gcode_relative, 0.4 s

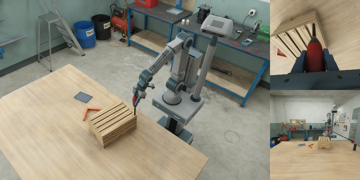R 425 -100 308, 31 -14 -94, 42 91 0, 37. Base. Camera 1181 545 1351, -56 -48 -68, -66 75 2

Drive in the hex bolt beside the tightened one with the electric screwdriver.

G91 G1 X0.0 Y0.0 Z3.4 A0.0 B0.0 C0.0 S26.5
